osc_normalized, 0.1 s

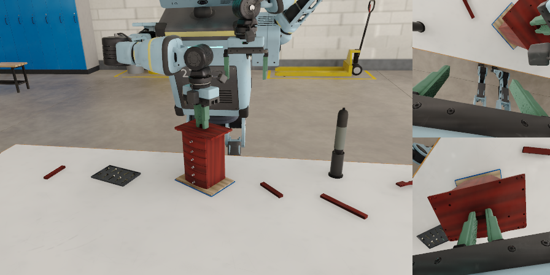R 479 65 207, 1 1 -100, 51 86 1, 17. L 356 190 334, 0 0 -100, 0 -100 0, 110. Base. Camera 1452 287 575, -90 -20 -38, -20 98 -4

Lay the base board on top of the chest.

[0.010, -0.002, -0.006, 0.000, 0.000, 0.000, 1.00, 0.000, 0.000, 0.000, 0.000, 0.000, 0.000, -1.00, 0.000, 0.000, 0.000]
